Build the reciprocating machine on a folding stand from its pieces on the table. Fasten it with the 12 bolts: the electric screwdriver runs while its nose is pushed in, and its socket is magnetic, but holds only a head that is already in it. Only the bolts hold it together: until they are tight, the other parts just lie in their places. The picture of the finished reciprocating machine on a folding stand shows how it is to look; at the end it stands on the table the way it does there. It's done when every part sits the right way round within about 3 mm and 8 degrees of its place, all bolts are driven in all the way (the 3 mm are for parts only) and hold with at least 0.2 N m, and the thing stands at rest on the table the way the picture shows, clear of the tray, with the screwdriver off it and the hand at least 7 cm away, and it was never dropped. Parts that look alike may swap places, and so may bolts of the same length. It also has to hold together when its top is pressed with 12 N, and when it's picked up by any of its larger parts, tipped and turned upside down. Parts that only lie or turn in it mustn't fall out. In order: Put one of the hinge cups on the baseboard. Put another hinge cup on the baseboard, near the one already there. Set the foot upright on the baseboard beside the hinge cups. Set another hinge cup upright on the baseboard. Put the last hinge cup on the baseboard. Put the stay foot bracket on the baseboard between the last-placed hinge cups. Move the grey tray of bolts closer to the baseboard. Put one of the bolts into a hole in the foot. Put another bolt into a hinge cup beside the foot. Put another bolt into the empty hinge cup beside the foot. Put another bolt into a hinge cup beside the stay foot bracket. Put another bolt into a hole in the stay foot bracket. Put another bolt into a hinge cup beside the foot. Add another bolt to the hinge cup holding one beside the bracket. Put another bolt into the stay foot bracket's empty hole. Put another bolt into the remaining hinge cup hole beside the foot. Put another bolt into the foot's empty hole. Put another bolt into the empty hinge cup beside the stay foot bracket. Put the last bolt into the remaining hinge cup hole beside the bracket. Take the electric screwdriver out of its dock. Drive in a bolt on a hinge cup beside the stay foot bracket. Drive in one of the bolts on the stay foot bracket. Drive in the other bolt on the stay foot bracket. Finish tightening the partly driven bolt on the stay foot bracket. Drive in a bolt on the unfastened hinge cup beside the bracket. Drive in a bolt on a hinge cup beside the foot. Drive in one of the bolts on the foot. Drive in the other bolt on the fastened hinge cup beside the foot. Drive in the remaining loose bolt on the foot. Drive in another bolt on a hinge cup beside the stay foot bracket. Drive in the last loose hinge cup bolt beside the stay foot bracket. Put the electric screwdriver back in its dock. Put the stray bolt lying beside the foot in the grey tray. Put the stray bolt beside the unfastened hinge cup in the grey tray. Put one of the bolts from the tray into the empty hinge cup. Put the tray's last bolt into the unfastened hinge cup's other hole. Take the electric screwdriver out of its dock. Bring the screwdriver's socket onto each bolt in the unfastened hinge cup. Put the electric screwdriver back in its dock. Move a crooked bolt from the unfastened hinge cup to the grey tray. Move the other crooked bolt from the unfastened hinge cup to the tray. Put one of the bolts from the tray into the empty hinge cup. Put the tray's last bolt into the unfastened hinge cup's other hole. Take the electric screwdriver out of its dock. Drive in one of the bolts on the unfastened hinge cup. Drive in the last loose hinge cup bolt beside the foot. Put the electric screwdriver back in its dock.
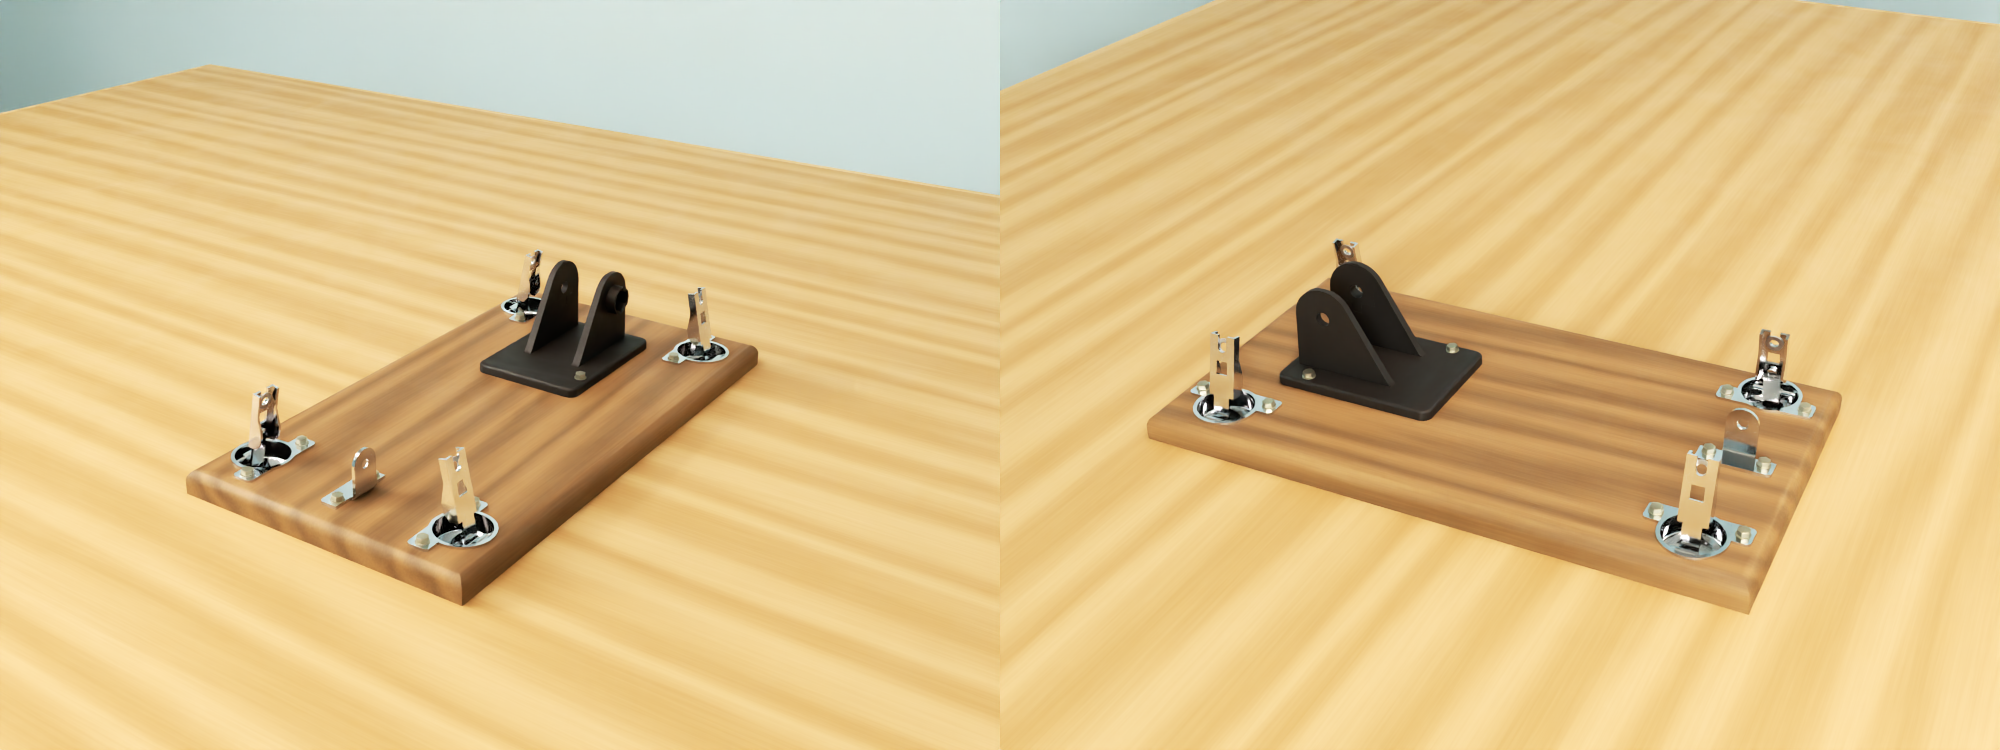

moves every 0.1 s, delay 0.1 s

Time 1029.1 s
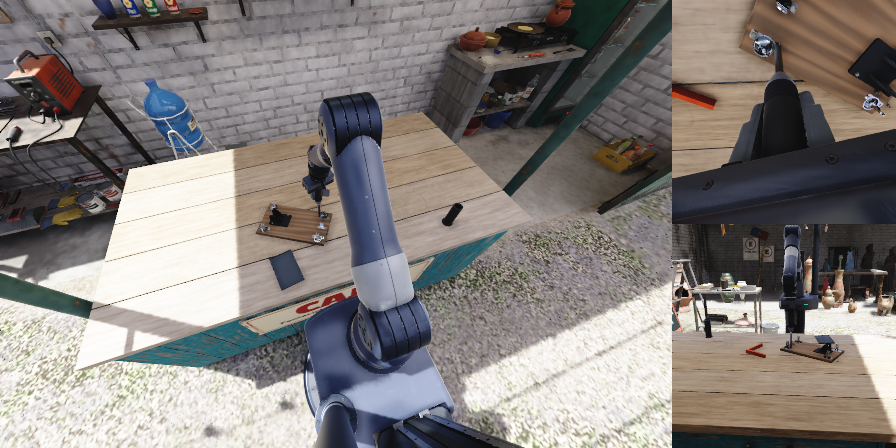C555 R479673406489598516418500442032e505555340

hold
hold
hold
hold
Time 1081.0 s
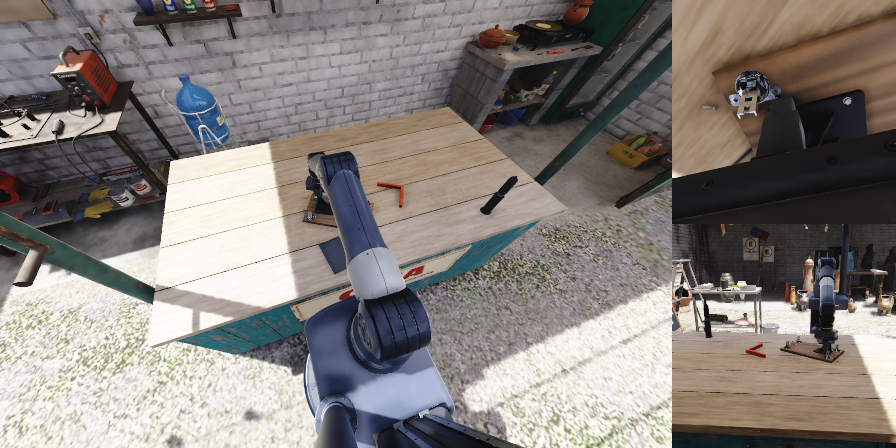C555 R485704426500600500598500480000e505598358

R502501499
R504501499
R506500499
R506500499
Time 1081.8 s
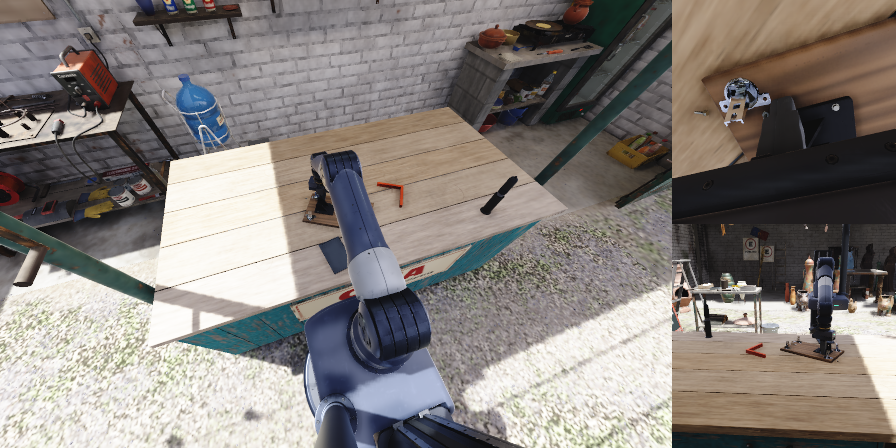C555 R488704426500600500598500480000e506597359

R506499501
R506499501
R506499501
R506500501
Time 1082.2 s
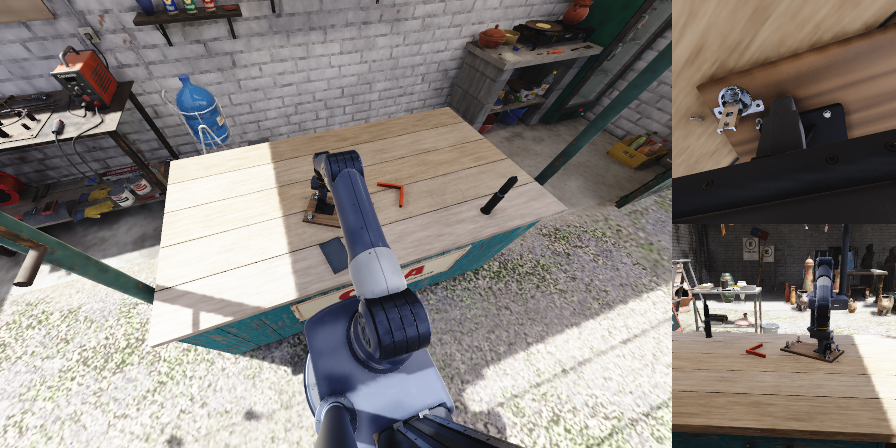C555 R491704427500600500598500480000e508597359

R506500501
R505499501
R505499501
R506499501
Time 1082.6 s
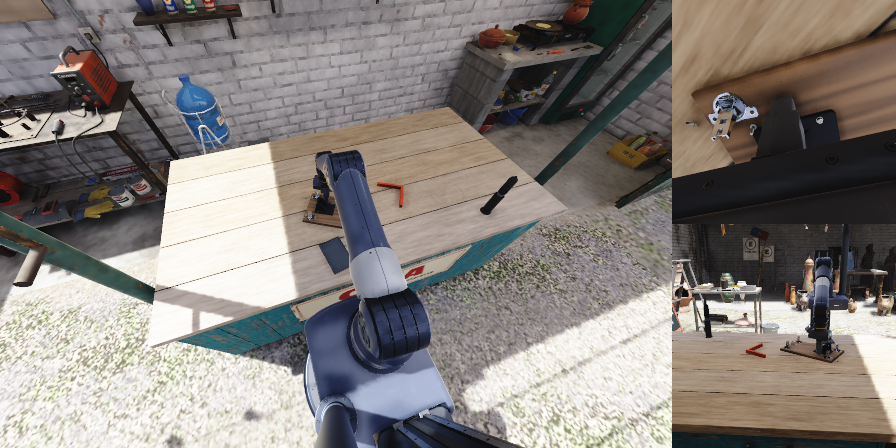C555 R493704428500600500598500480000e509597359

R506499501
R506499502
R506499501
R505499501
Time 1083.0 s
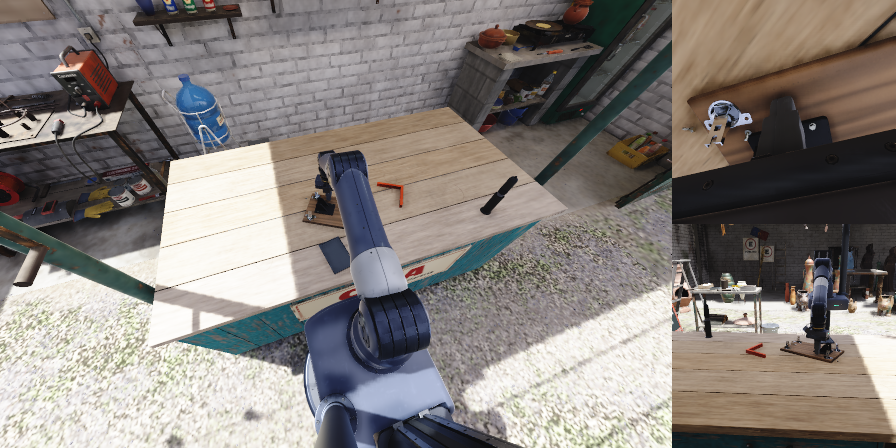C555 R495704429500600500598500480000e510598360

R504499501
hold
hold
hold
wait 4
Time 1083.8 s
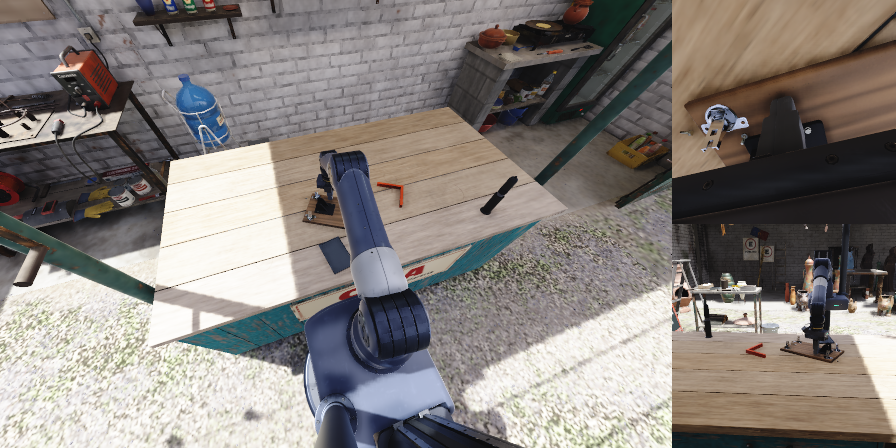C555 R496704429500600500598500480000e511598360

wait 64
R500498499
R499491499
R496484498500499500500
R488478497500497500500
R480476497500494500500
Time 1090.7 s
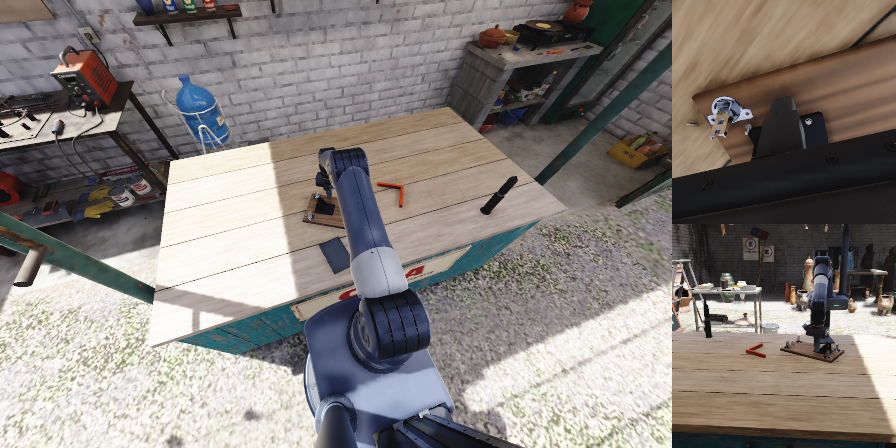C556 R495703427500600500598500481000e511599358

R476481496500492500500
R477488496500492500530
R482495497500493500500
R488500497500495500500
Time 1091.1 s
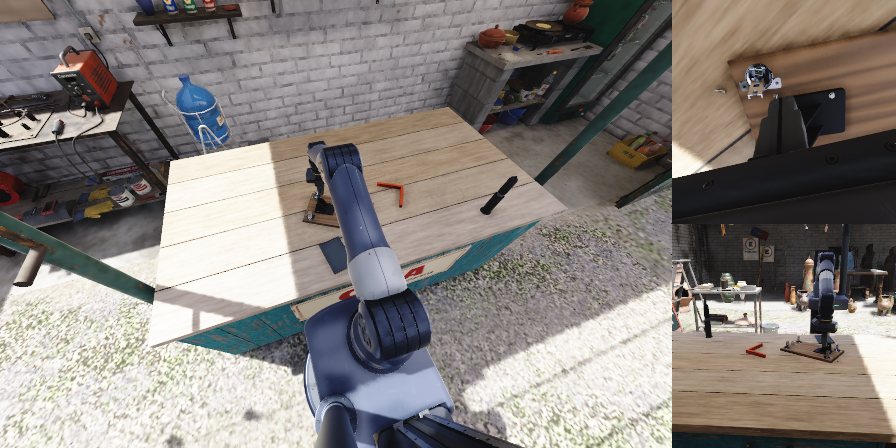C555 R485693427500600500600500492006e506591357

R495502498
hold
hold
hold
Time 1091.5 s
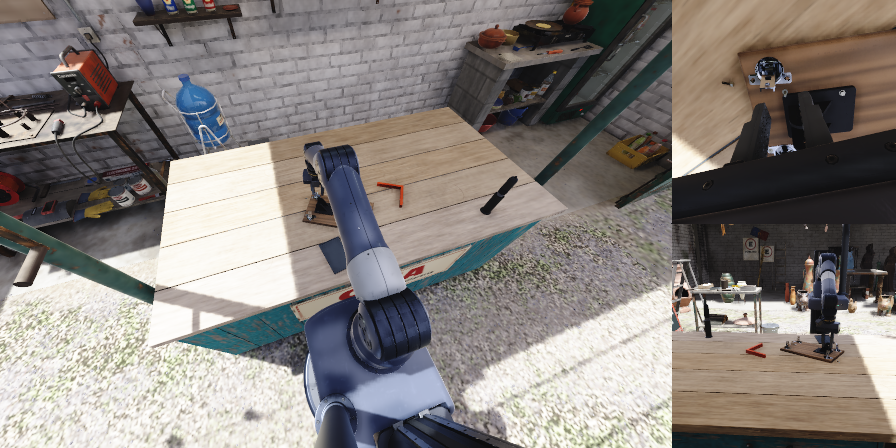C555 R483693427500600500600500495030e504592357

hold
hold
R500499499
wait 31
R501500499500500501496
R501502499
R502504500500500500496
R501506500
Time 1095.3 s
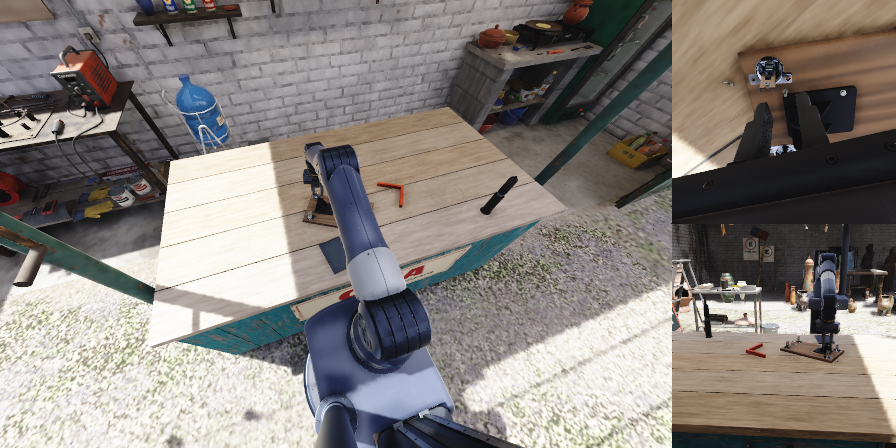C555 R483694427499600500600501495026e504592357

R501507500500500500496
R500508499
R500508499501500500496
R500508499
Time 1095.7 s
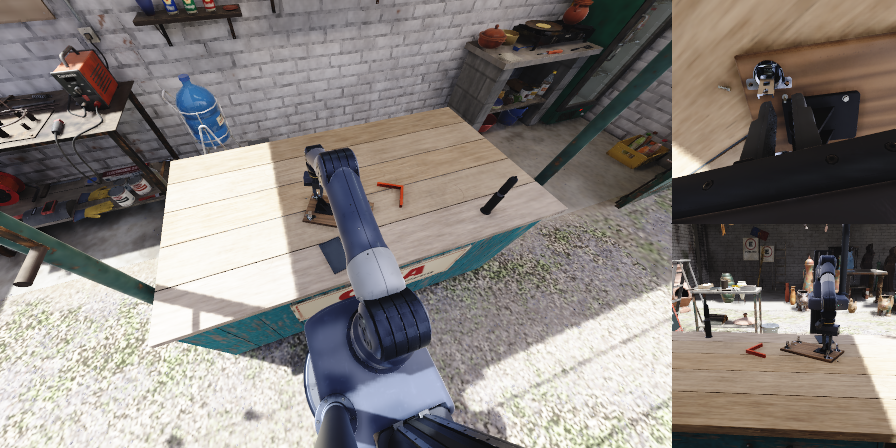C555 R483697427500600500600500495018e504595358

R501508499500500500496
R501507499
R501506500
R500505500
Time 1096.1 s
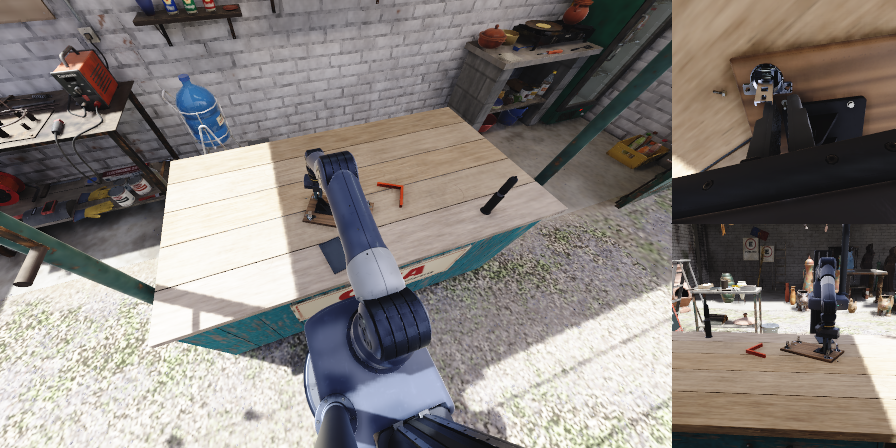C555 R483701427500600500600500495010e504597358

R501504499
R501503499
R501502499
R500501499
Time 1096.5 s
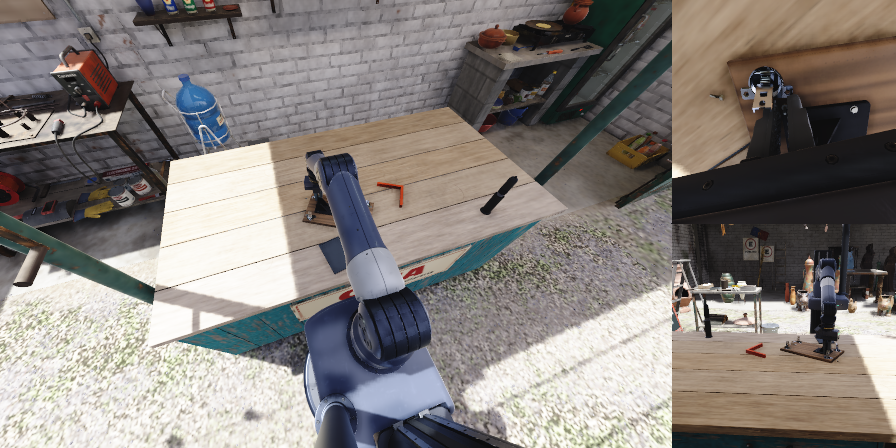C555 R483703427500600500600500495010e504599358

hold
hold
R500500500500500500497
R500500500500500500505
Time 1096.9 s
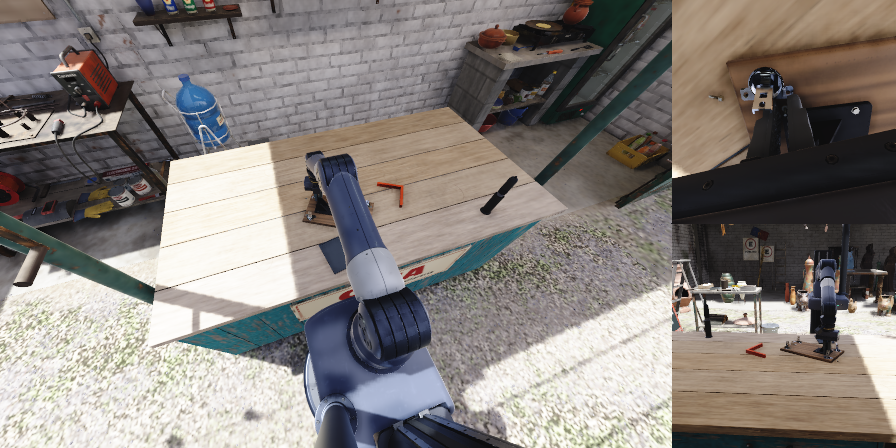C555 R483704427500600500600500495010e504600358

R501499499500500500497
hold
hold
hold
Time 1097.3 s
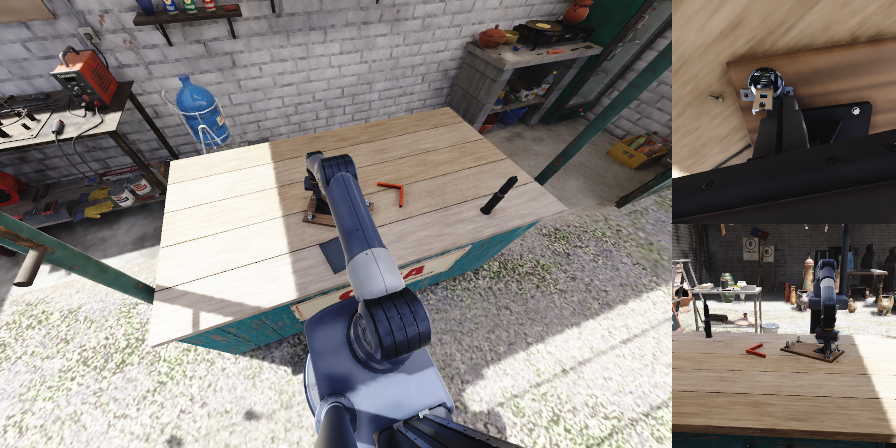C555 R483704427500600500600500495002e504600358

hold
hold
R500499499500500500505
hold
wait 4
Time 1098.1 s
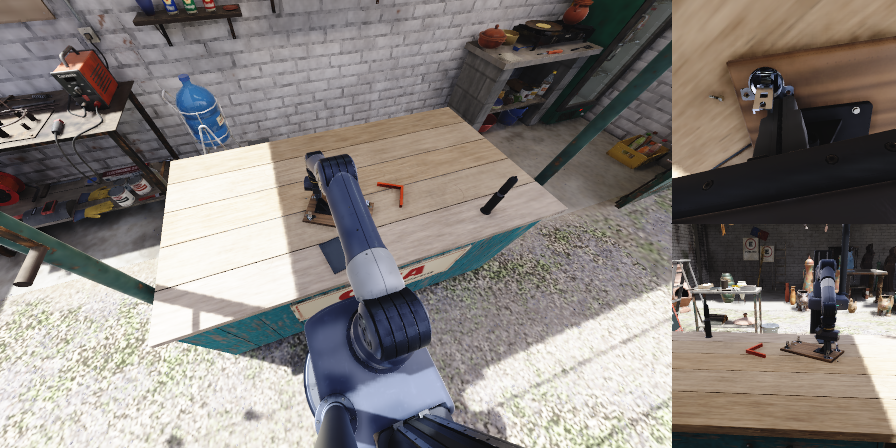C555 R483704427500600500600500495002e504600358

hold
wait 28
R501497500
R501493500
R501490500
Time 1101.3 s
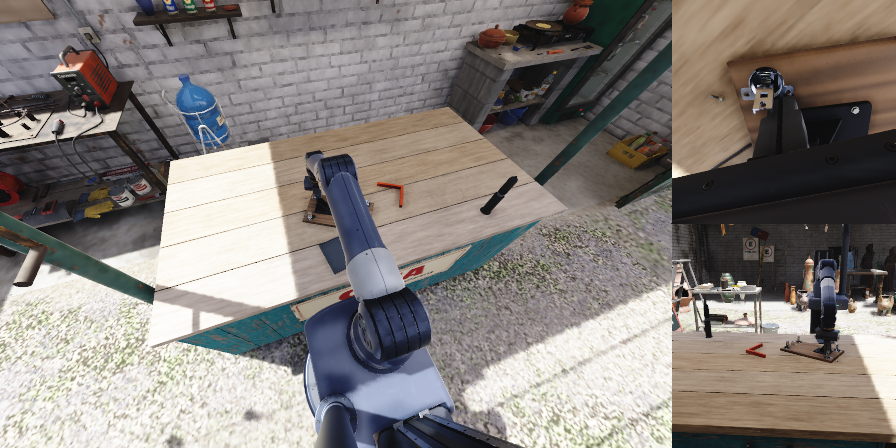C555 R483703427500600500600500495002e504600358

R501488499
R501485499
R500483499
R500481499
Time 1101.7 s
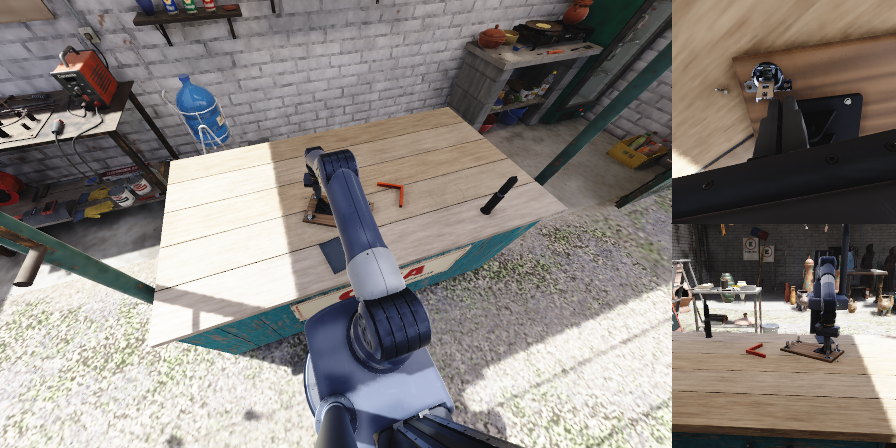C555 R483697427500600500600500495002e504596358

R501480496
R503477492
R504477486502503498500
R506481480504508495500
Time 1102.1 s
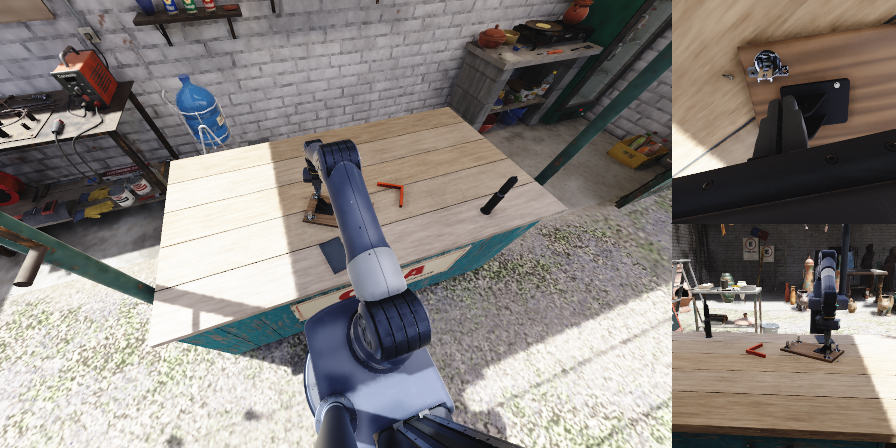C555 R484688425500600501600500494002e505588356

R507486476505511493500
R508490475506513492500
R508494476507514491500
R506496477507514491500
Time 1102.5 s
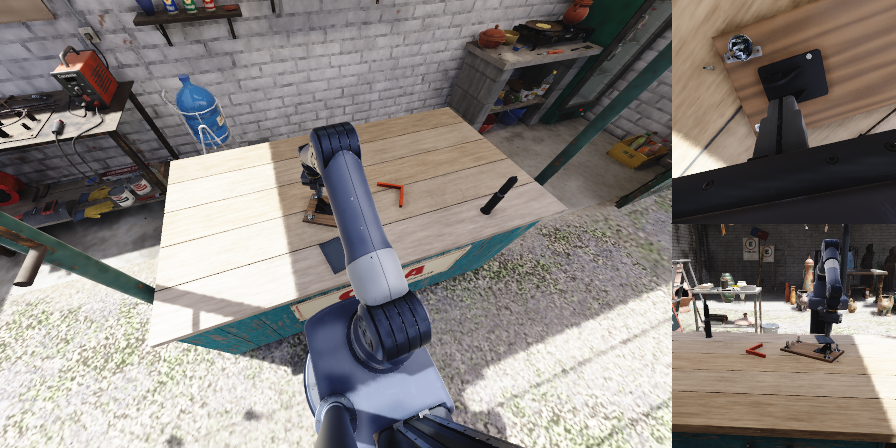C555 R486683415512599508597490477002e503573349

R506497479507514491500
R507498479507515491500
R507499479507514491500
R506500480507514491500
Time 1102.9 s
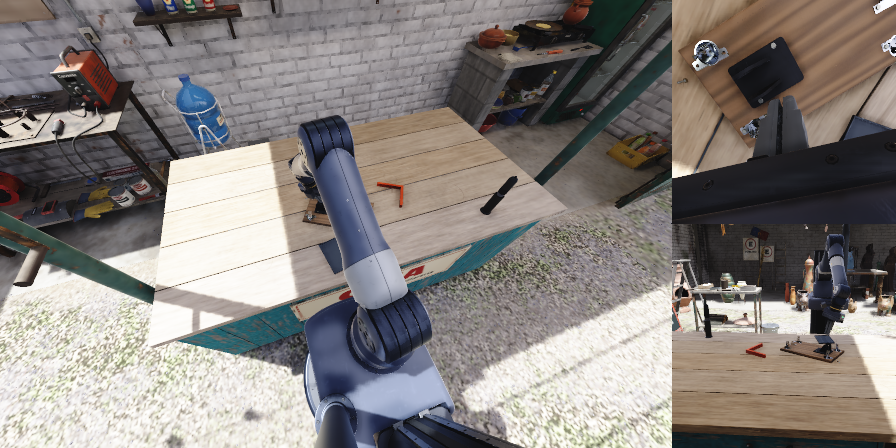C555 R489682406528595515587481455002e498567344

R506501480506515491500
R506501479506515491500
R506501479507514491500
R506501479507514491500
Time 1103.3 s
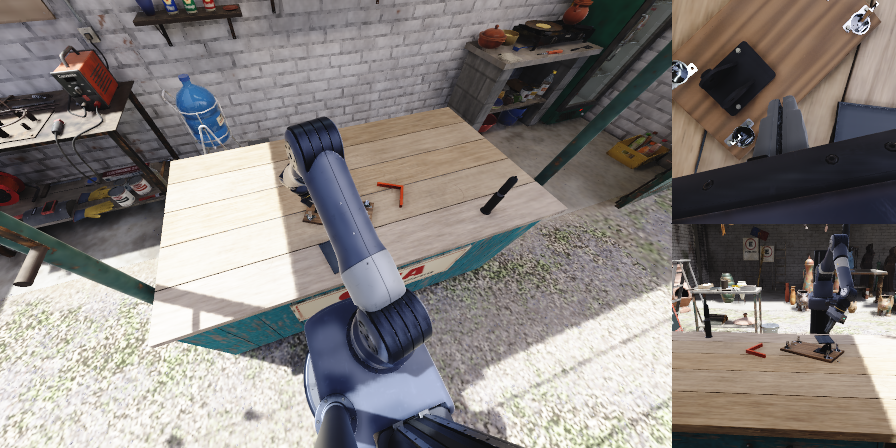C555 R491683397544588516573476435002e493566341

R506502480507515492500
R506503480507515492500
R506503480507514491500
R506503480507514491500
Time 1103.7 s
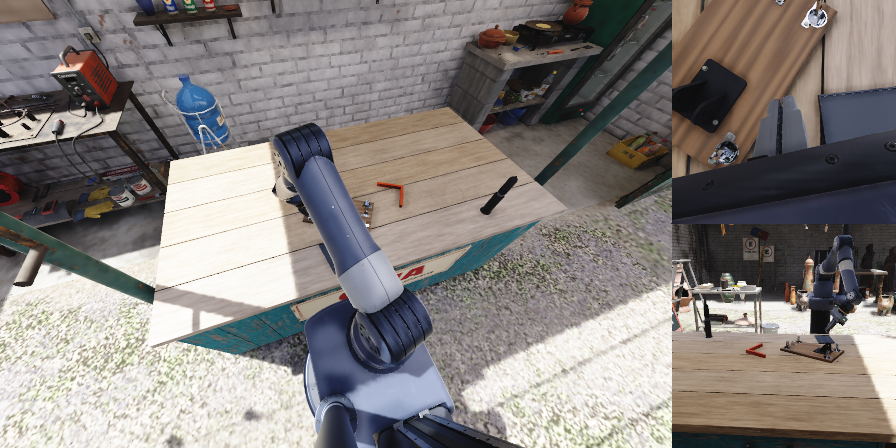C555 R494684389558580515553476419002e487568339

R506504481507514491500
R506504481506514491500
R506505480506515491500
R506506480507515491500
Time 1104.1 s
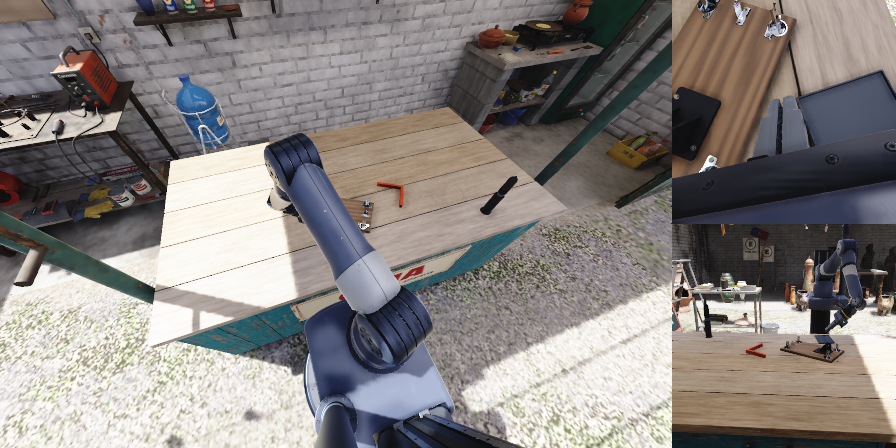C555 R496686380571570508531479407002e482573339

R507507480507514491500
R507508480507514492500
R506509479507514492500
R506510479506514491500
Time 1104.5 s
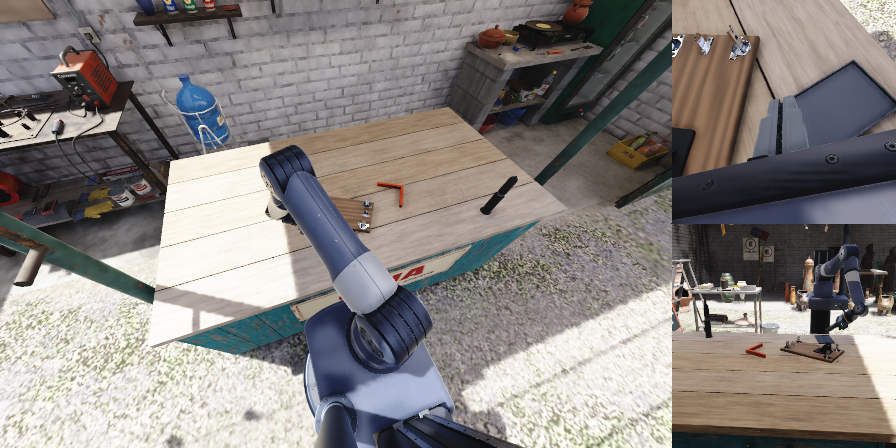C555 R498689372581559499508487401002e478580339

R506511480506514492500
R506514481506513493500
R506516482505510494500
R505518484504508495500
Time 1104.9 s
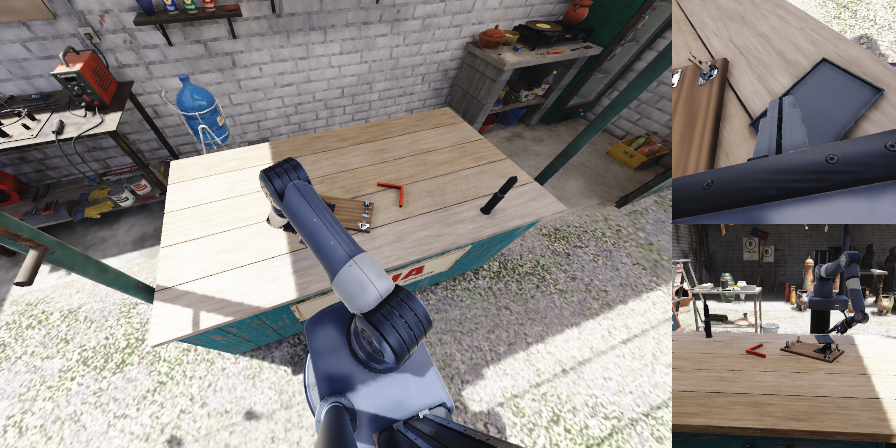C555 R500695363586550487487497401002e475590341

R504518488502505497500
R503515494501502499500
R502510497
R501505499
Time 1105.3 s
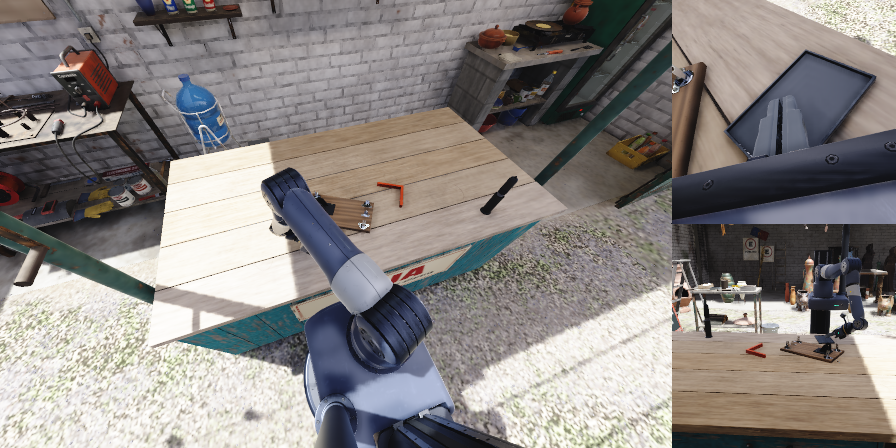C555 R501702359587546483481500402002e473598342

hold
hold
hold
R501499499
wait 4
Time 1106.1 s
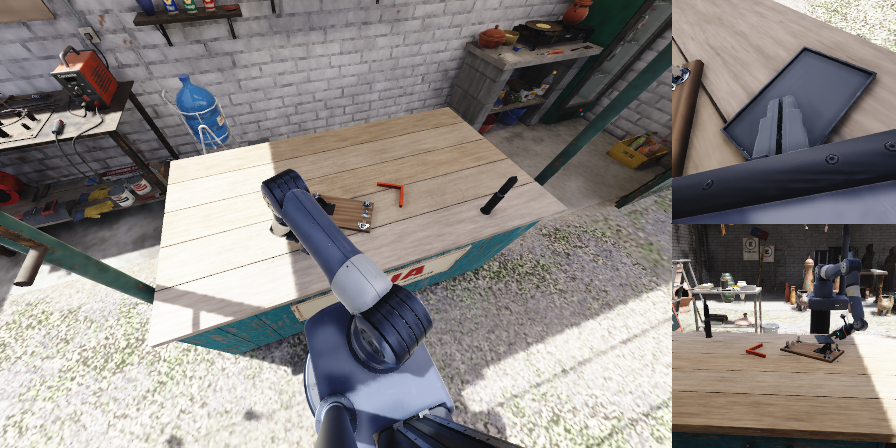C555 R501703359587546483481500402002e473599342

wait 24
R501501500
R501503500
R501503500
R501502499
R501502499
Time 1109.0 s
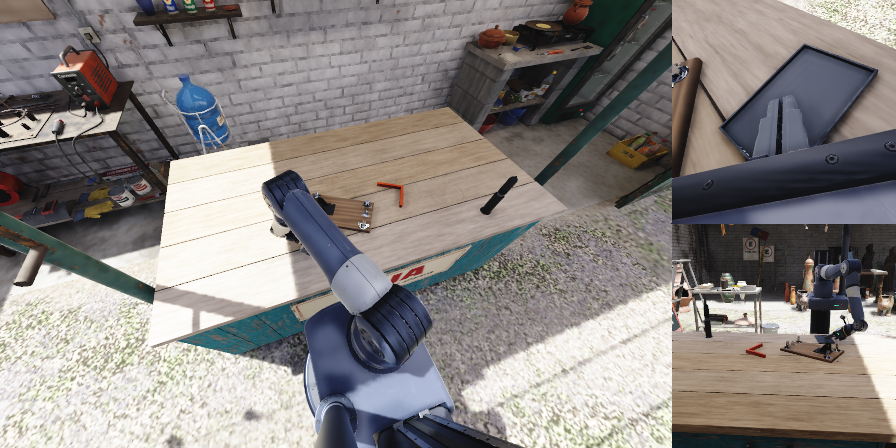C555 R501704359587546483481500402002e473600342

hold
R501501499
R501501499
hold
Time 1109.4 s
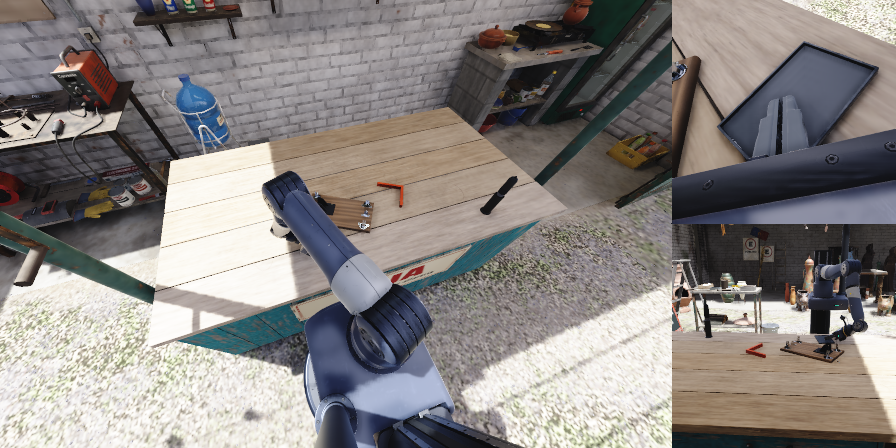C555 R501705359587546483481500402002e473601342

R501500500500500500514
R501499500500500500511
hold
hold
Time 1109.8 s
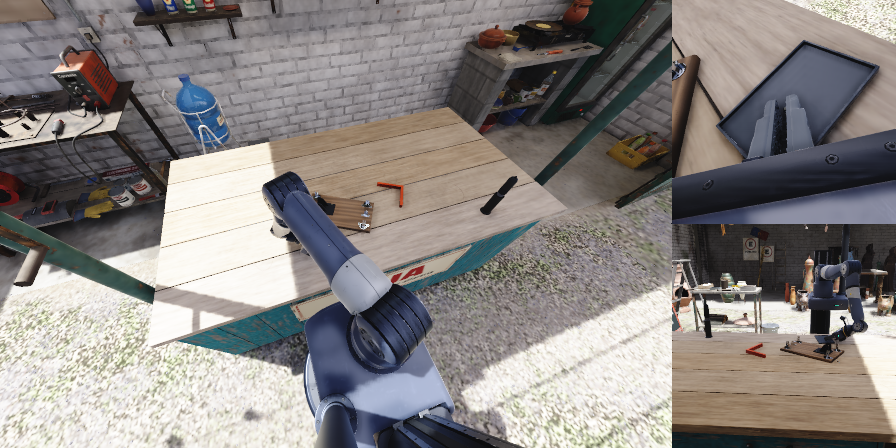C555 R501706359587546483481500402013e473601342

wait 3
R501498499
R501496499
R501494499
R499492500500500500523
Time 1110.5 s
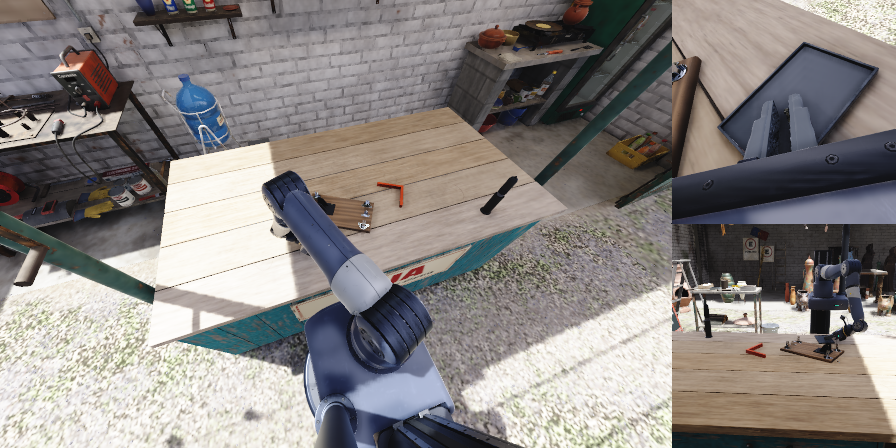C555 R501705359587546483481500402013e473600342

R494490501
R491490501
R491491501
R492492502
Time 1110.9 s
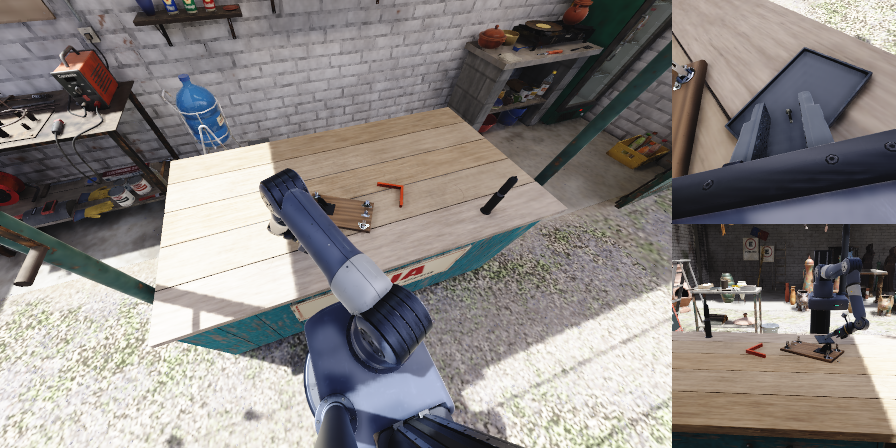C555 R499701359587546483481500402035e472598341

R493493501
R495495500
R498497500
hold
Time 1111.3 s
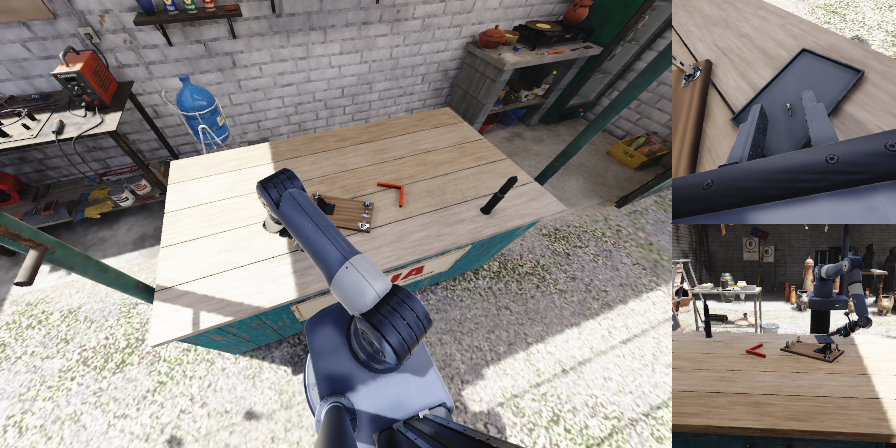C555 R495698360587546483481500402036e471597340

hold
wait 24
R501498500
R500492502
R500486506501501501500
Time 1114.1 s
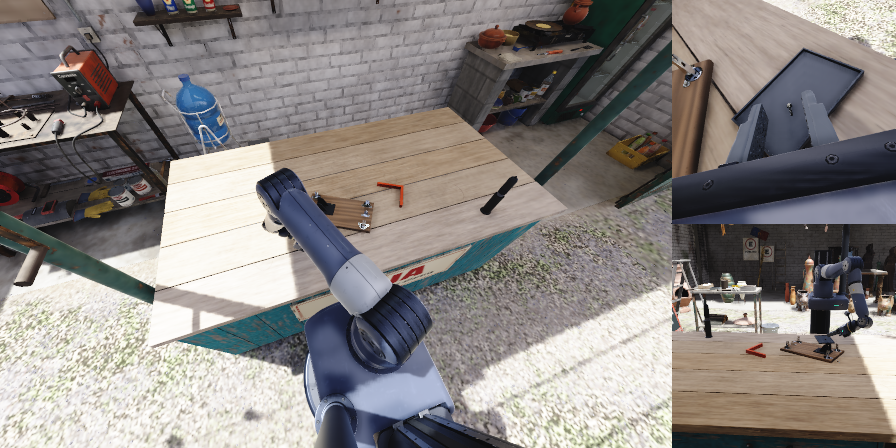C555 R495698360587546483481500402036e471596340

R498483513503503502500
R497483520505506503500
R496486523508510505500
R496489524510512506518
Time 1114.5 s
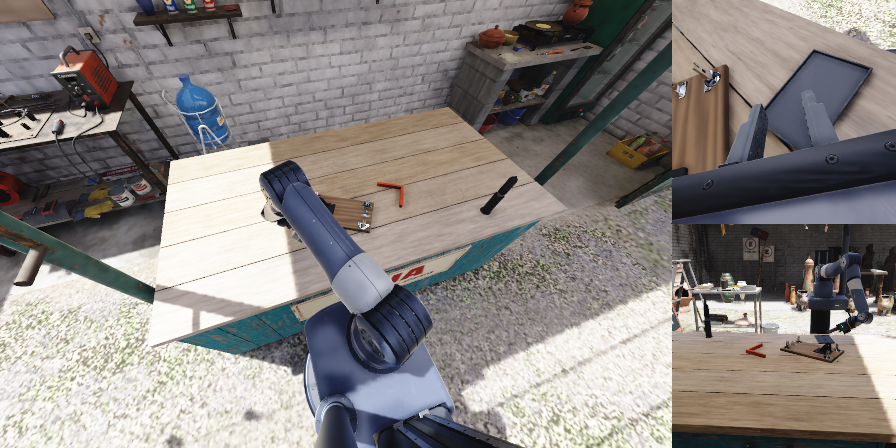C555 R494691367584550480474505403036e474592341

R496491523511513507500
R496493522512514507500
R497495522512513507500
R497496521511513507500
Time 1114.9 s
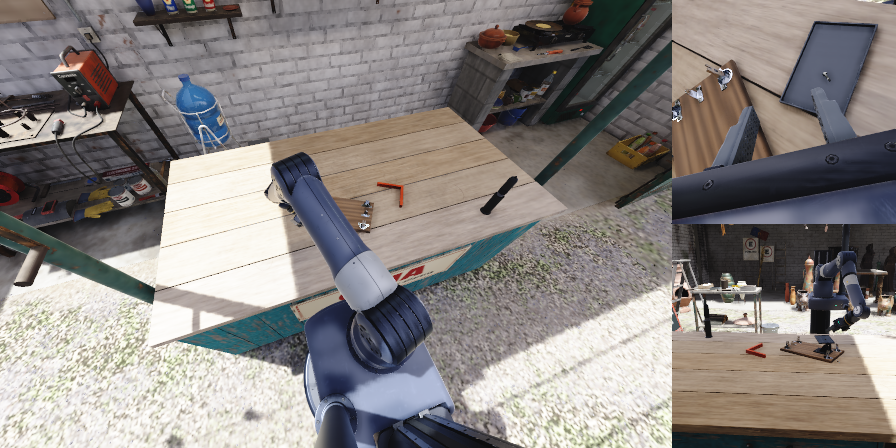C555 R491688377574562474454517413054e480589345

R496496519511513507500
R496496519511513507500
R496496520511513507500
R496497520511513507500
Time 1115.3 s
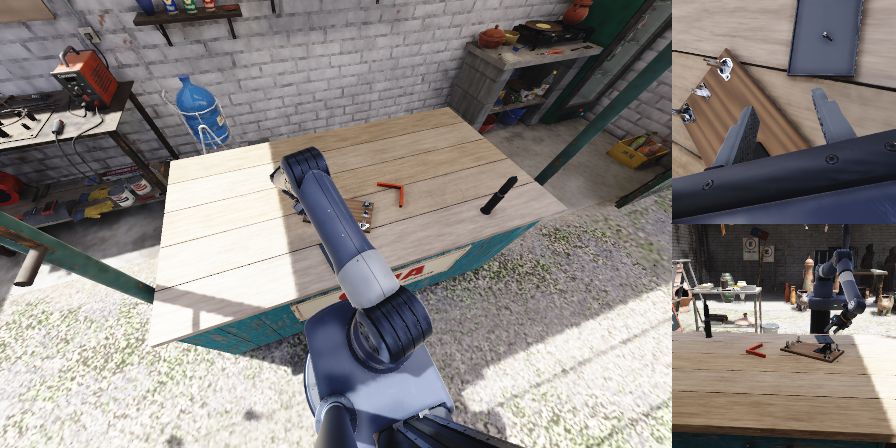C555 R489686386561574472436525427054e486587347

R496497520512513507500
R496498520512513507500
R496498519511514507500
R497498519511513507500
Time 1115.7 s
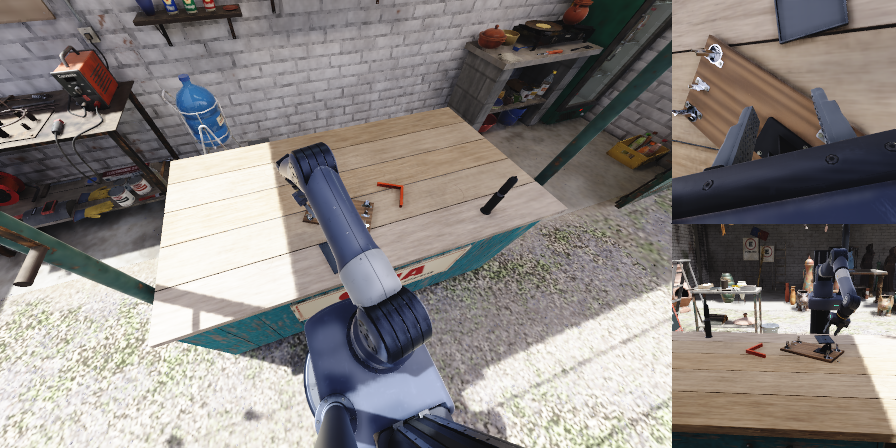C555 R487686395548584475421529446054e490586349

R497498519512513507500
R496499519511513507500
R496500519511513507500
R496500520511513507500
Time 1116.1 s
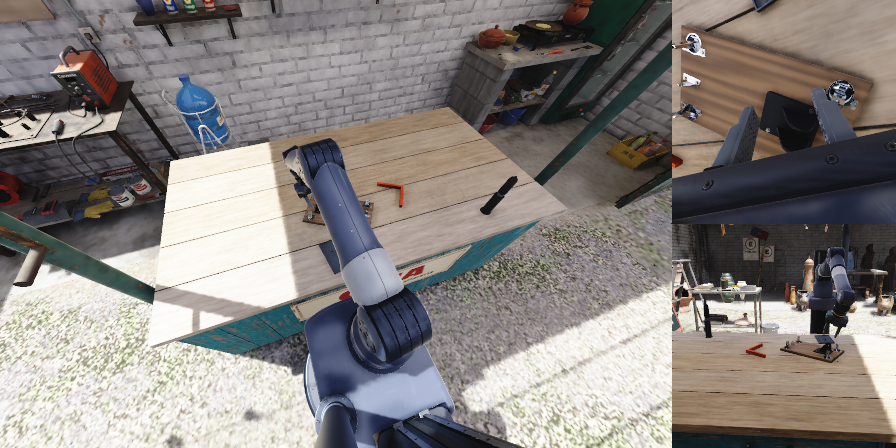C555 R485685404534592481409527468054e494584351

R497499520512513507500
R496500519512513507500
R496501519511514507500
R497501520511513507500
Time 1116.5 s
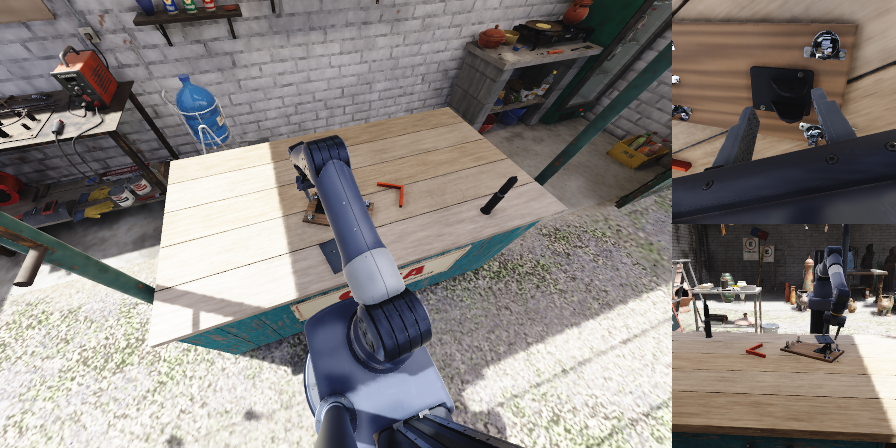C555 R483686413522597492403521492054e498582352

R497501521512513507500
R496502520512513507500
R496503519511512507500
R497504519510511507500
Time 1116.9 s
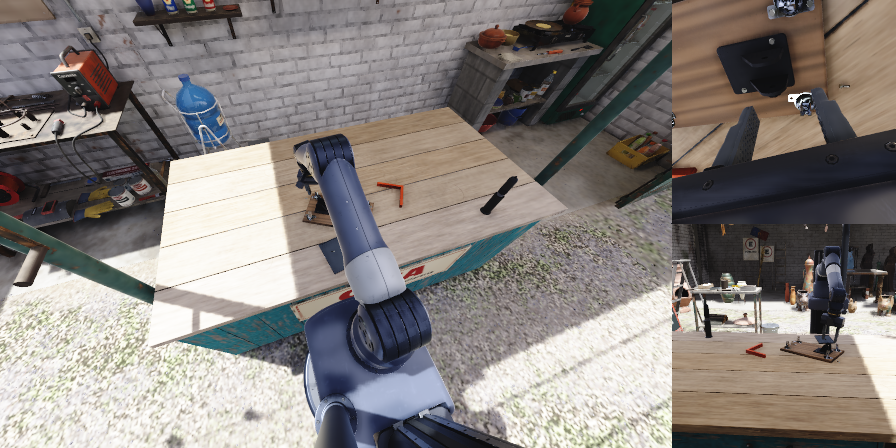C555 R481687422511599505402510514054e500582352

R497506518508510505500
R497507516506508504500
R498508512504504503500
R500509507502501501500
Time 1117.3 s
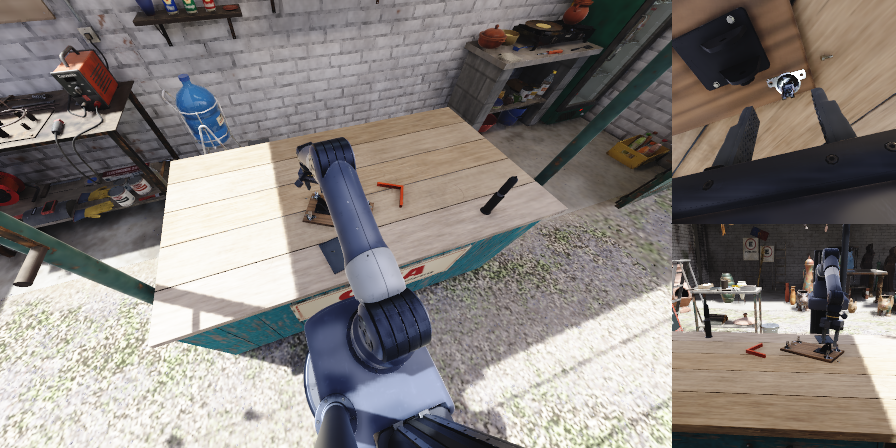C555 R480690430505599515404501528054e501585354

R500505503
hold
hold
hold
hold
